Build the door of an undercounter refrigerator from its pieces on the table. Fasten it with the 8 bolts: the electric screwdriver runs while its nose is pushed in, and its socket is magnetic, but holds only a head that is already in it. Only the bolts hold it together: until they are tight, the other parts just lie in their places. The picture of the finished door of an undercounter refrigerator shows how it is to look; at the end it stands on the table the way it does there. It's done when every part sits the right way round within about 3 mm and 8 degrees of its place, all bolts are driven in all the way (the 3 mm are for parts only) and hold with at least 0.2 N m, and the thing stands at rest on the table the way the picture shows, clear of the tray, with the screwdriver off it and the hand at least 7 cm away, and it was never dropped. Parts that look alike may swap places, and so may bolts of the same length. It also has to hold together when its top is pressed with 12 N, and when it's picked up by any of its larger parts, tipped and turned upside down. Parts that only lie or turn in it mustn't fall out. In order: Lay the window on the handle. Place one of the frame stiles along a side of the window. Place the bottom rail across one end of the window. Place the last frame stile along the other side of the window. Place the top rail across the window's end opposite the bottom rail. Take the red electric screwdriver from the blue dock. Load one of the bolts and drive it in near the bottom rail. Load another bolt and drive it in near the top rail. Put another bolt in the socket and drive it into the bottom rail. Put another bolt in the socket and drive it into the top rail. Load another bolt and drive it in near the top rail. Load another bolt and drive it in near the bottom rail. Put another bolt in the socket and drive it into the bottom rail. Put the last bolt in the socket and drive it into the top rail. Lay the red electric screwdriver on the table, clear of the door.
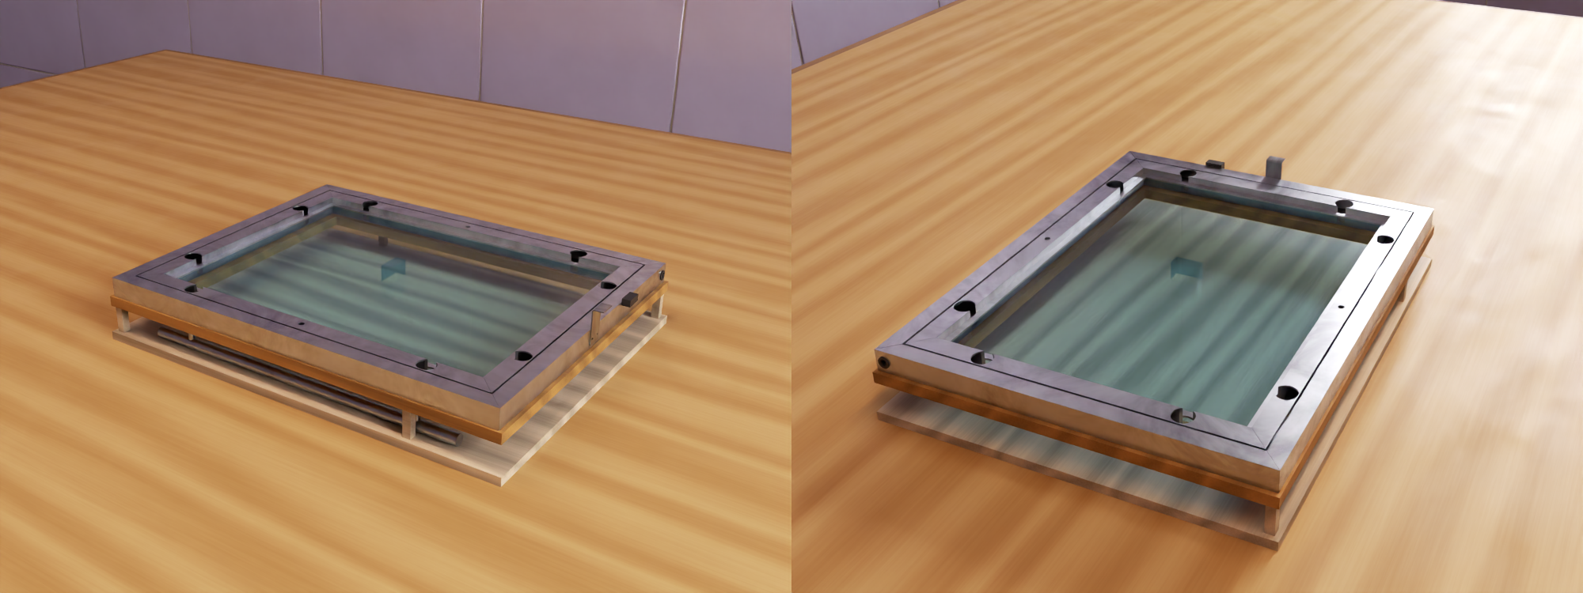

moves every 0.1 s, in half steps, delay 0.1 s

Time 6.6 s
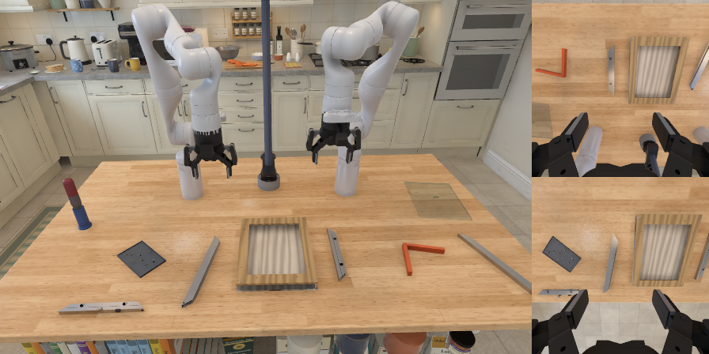C532 R459624454503600500600497504085e417528516 L545615453499600499400499498085e596531514

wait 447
L500496500
L500490500
L502480499
L505470497500498500500
L514468496500496500460
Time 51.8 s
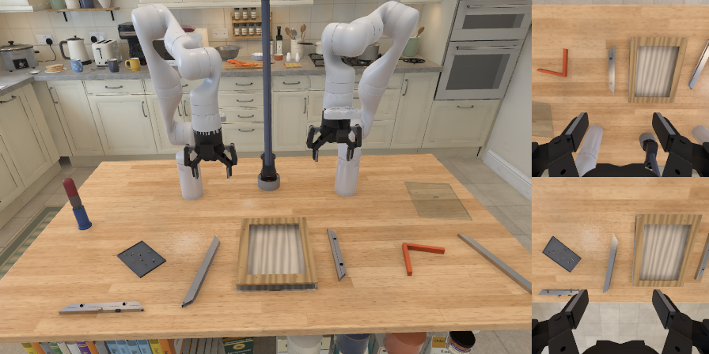C532 R459625454503600500600497504085e417528516 L546611453499600499400499498085e596530514

L530476490502492501460
L549490483502488501460
L565508478502484501500
L578524478502482501500
L588536479502480501460
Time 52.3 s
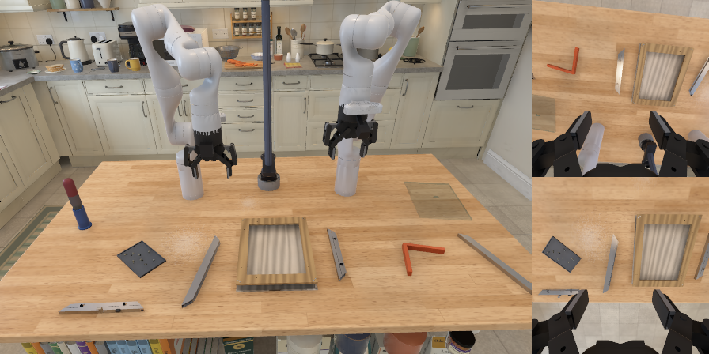C532 R459625454503600500600497504085e417528516 L560610449499600500401499486056e600530517

L593540482502478501474
L596542487501476502500
L598542492501476502500
L599540498502478501500
L597538504500478500500
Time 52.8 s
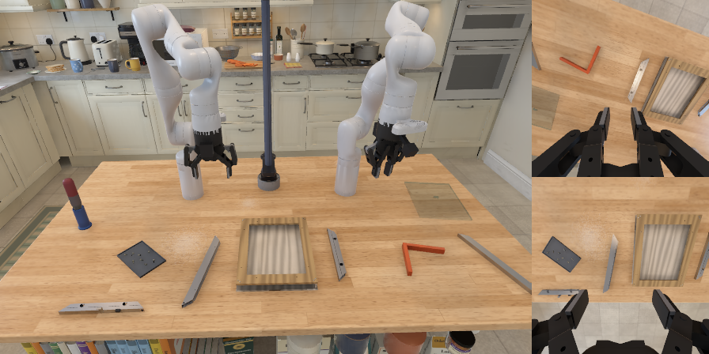C532 R459625454503600500600497504085e417528516 L585621446497600502406498466030e607531520

L597540511500476500500
L595540516500476500500
L594540520499476502500
L594540526499476502500
L593538530500476500500
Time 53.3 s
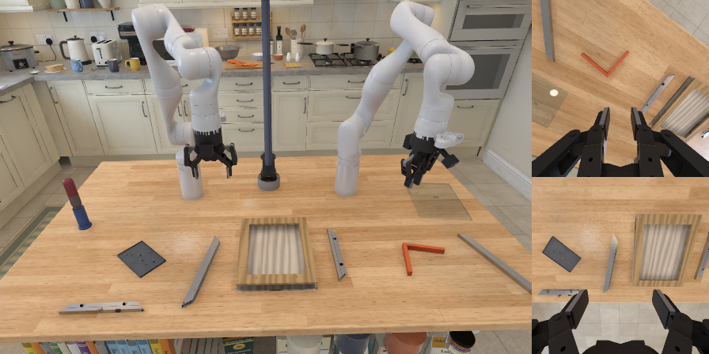C532 R459625454503600500600497504085e417528516 L610631451495600501415497447030e612531525

L590538535500476500500
L588538541500476500500
L586538549500476500500
L581538551498476499500
L579538555499476498500
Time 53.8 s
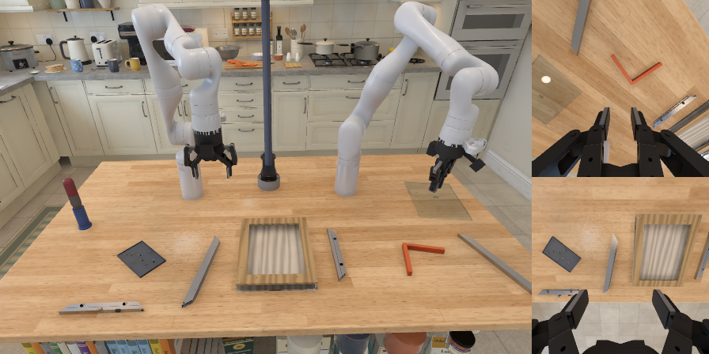C532 R459625454503600500600497504085e417528516 L633642462495600500429496430030e617531531

L576536560501476498500
L572536566501476498500
L569536569498476499500
L563536573498476499500
L562536577501474498500
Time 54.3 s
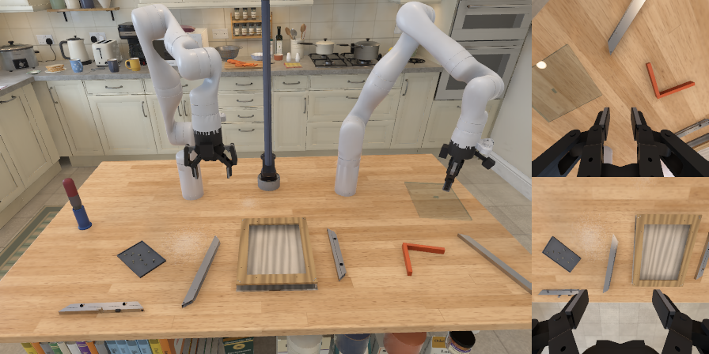C532 R459625454503600500600497504085e417528516 L652652480495600499446496416030e620532538

L557536580501474496500
L554532583501474496500
L547530585499474498500
L542530588499476498500
L535534592501476496500
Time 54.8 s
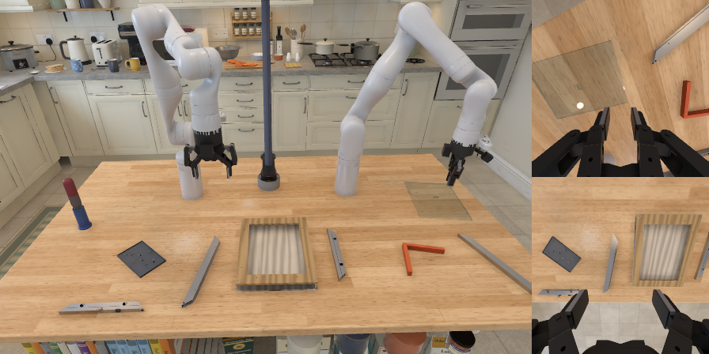C532 R459625454503600500600497504085e417528516 L666661502497600498467497406030e622532544

L533534591503476497500
L528536586501476496500
L522538571501480496500
L515540555501486498500
L509538534501492498500
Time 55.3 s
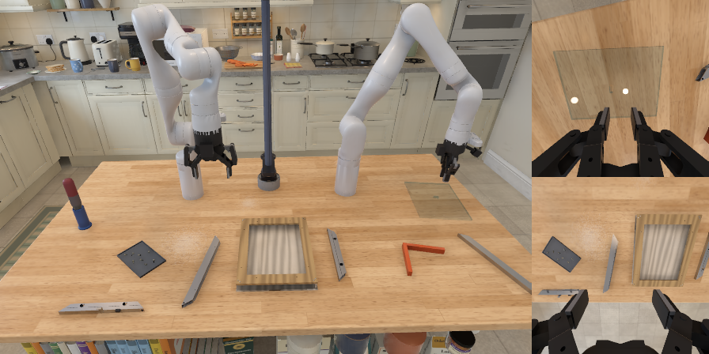C532 R459625454503600500600497504085e417528516 L673670522500600498485498401030e626534550

L504532520501494498500
L502524507
L502514501
hold
L498502499
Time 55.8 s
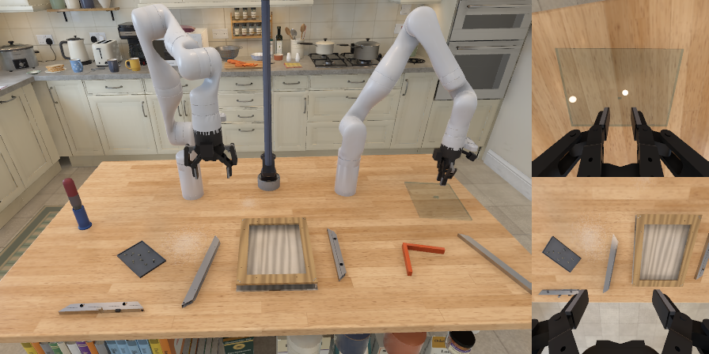C532 R459624454503600500600497504085e417528516 L673676525501600499488499401030e630535550

hold
hold
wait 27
L500504500
L500516500
L499532502
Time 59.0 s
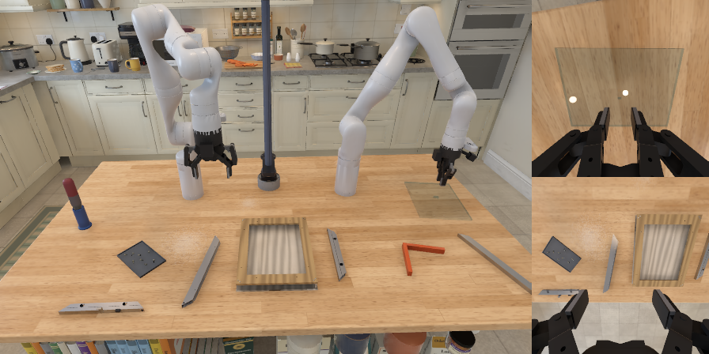C532 R459625454503600500600497504085e417528516 L673677525501600499488499401030e631536550

L501550502
L502558501
L498558499
L500548500
L500534500
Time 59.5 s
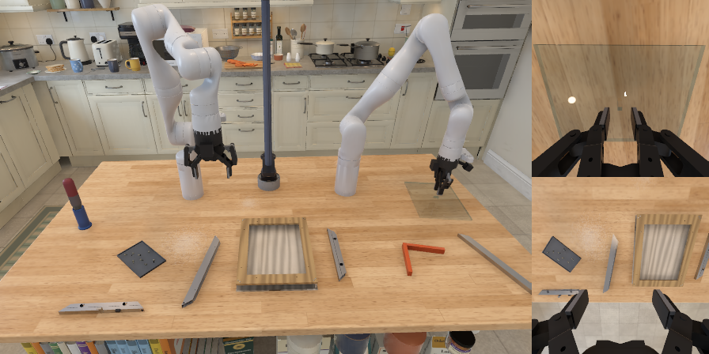C532 R459625454503600500600497504085e417528516 L673690525500600499488499401030e642543547

L500522500
L498512499
L498508501
hold
L500502500
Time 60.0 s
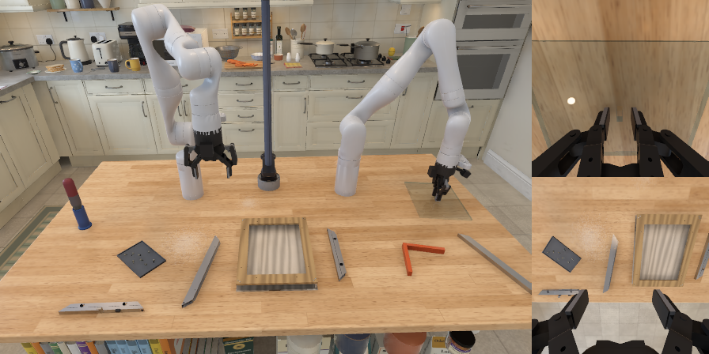C532 R459624454503600500600497504085e417528516 L673695525501600499488499401030e645544546

L502500501500500500469
hold
hold
hold
L500500500
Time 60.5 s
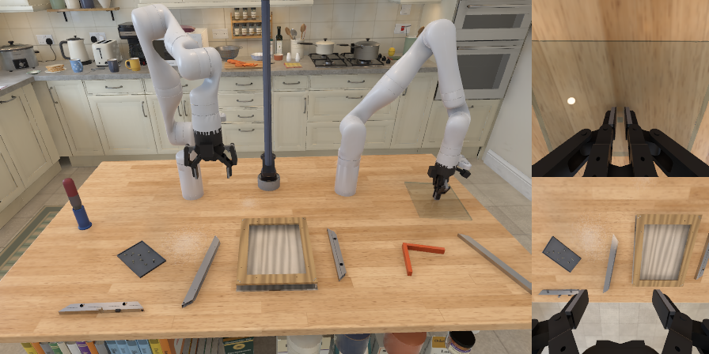C532 R459625454503600500600497504085e417528516 L673695525501600499488499401007e645544546

hold
hold
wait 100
R500496500 L501496498
R500488500 L500490500
R500480500 L500476500
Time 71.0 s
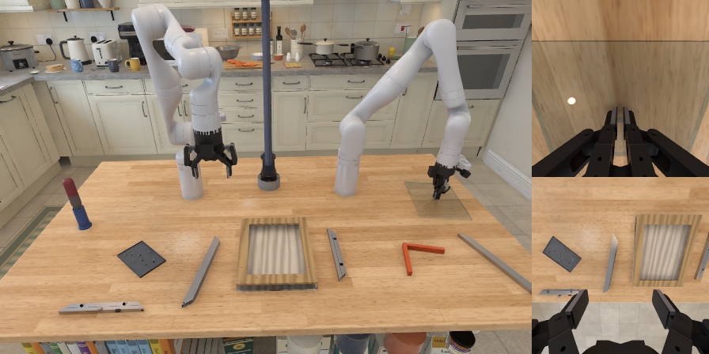C532 R459623454503600500600497504085e417528517 L673695525501600499488499401007e645544546

R498474499 L502456501
R494480498500502500460 L501434496501500498500
R492496493500506500460 L492430491
R486526490502508501460 L480434483
R483558487500508500460 L467446471
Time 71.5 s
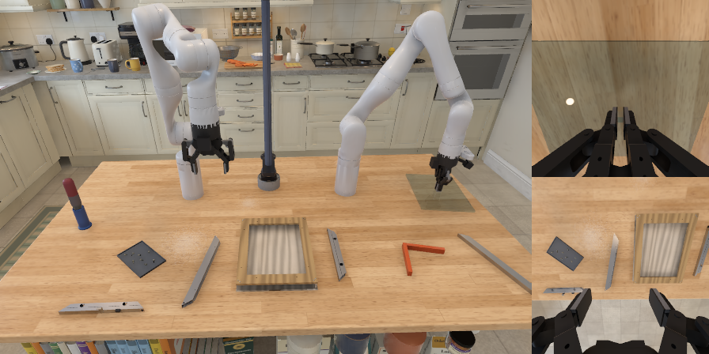C532 R458622452503600500600497501056e416528516 L671681524501600499488499401007e633537548

R482582484500510500482 L449458455
R480592483500510500500 L435472445500498500500
R480600483500512500500 L422480439
R482602484498512499500 L419484436
R482604484498510499500 L417486437500500500500
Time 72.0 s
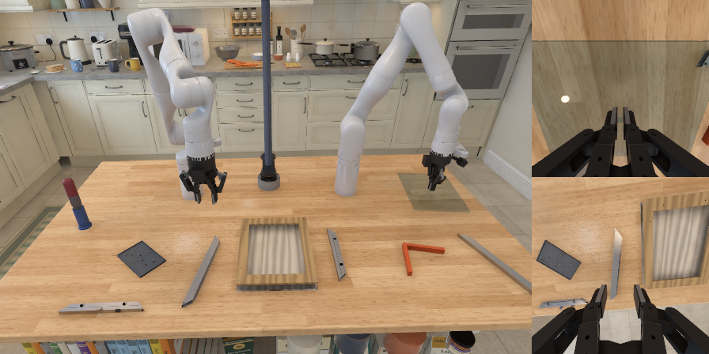C532 R453646448502600500600498491039e416532506 L653675510501600499490499401007e620531541

R484602485498508499500 L416486439
R487598488498508499500 L414486439499500502500
R488592490498506499500 L412486438
R490582493498504499500 L412486440498498501500
R495564494498504499500 L411488442
